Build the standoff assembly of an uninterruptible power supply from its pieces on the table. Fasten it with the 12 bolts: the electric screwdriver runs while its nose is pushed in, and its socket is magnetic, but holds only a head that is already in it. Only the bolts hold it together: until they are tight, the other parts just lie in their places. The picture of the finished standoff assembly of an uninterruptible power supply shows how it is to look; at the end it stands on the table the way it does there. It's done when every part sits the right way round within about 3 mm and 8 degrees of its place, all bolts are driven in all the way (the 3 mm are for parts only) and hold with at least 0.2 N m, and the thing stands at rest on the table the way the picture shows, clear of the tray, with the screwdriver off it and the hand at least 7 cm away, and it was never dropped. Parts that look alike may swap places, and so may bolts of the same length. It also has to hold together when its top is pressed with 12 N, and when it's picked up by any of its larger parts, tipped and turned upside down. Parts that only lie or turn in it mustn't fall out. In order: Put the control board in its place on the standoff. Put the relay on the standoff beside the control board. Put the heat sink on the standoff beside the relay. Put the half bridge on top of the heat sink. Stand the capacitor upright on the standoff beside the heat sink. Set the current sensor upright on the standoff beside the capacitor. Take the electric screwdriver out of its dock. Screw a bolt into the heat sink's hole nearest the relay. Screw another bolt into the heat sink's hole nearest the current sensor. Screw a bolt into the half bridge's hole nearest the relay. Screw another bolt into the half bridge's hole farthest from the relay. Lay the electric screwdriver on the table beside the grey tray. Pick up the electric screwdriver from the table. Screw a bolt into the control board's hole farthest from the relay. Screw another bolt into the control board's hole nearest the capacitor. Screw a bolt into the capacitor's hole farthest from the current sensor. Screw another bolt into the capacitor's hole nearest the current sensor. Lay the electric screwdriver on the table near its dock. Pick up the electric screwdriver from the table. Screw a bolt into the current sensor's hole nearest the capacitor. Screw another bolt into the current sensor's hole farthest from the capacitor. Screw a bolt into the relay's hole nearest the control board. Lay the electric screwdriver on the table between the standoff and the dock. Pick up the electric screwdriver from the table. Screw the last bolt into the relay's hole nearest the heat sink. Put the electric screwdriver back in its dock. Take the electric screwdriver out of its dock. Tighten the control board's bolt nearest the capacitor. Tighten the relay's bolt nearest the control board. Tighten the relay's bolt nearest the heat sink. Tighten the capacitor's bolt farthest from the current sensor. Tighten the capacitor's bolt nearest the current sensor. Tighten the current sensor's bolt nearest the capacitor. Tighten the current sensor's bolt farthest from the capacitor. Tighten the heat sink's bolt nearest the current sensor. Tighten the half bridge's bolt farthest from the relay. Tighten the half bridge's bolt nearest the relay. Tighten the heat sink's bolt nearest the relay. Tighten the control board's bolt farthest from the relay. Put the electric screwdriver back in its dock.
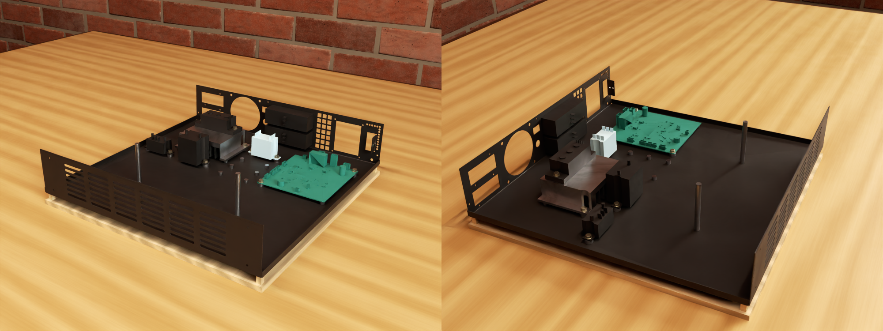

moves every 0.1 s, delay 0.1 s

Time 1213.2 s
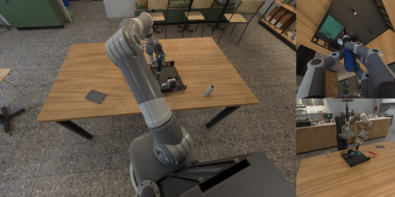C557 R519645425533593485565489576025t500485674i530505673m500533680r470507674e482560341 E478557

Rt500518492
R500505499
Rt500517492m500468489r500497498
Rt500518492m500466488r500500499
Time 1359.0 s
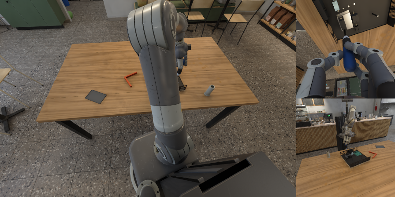C557 R559638413530595502519492598025t500483675i530505673m500532680r470506674e503539326 E478557

hold
hold
hold
hold
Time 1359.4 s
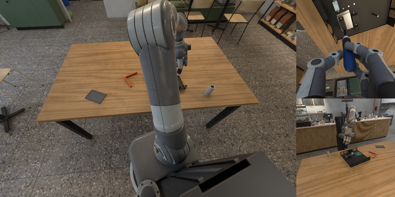C557 R559638413530595502519492598025t500483675i530505673m500532680r470506674e503539326 E478557

hold
hold
hold
hold
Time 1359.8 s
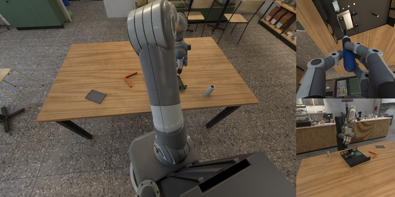C557 R559638413530595502519492598025t500483675i530505673m500532680r470506674e503539326 E478557

hold
hold
hold
hold
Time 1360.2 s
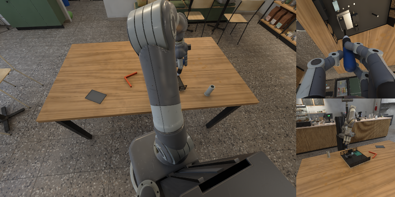C557 R559638413530595502519492598025t500483675i530505673m500532680r470506674e503539326 E478557

hold
hold
hold
hold
